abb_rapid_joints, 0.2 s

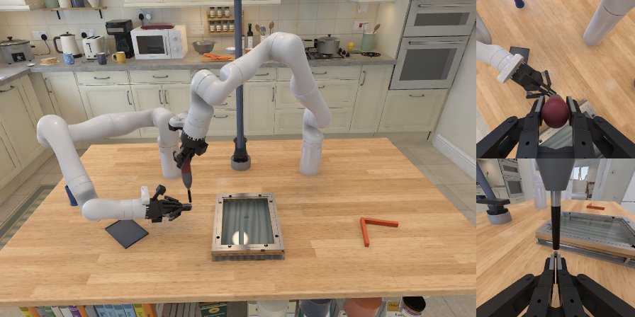R joints -51 80 -47 98 -9 64 131, 387 -221 68, -33 91 -26, 94 34 0, 2. L joints 46 40 -2 61 -25 75 -96, 380 -199 270, -25 -35 -90, -82 57 0, 34. Camera 1246 -21 798, -86 1 -52, 2 100 -2
T_ROB_R: MoveAbsJ [-50.8,80.4,-46.9,98.4,-9.1,63.9,131.4], vmax, fine, tool0;
T_ROB_R: g_MoveTo 1.6;
T_ROB_L: MoveAbsJ [45.7,39.8,-1.6,61.4,-25.2,74.8,-96.2], vmax, fine, tool0;
T_ROB_L: g_MoveTo 34.2;

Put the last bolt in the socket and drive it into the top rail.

T_ROB_R: MoveAbsJ [-49.6,81.8,-45.5,96.2,-10.9,67.3,127.9], vmax, fine, tool0;
T_ROB_R: g_MoveTo 0.0;
T_ROB_L: MoveAbsJ [45.7,39.8,-1.6,61.2,-25.2,75.0,-96.2], vmax, fine, tool0;
T_ROB_L: g_MoveTo 0.5;
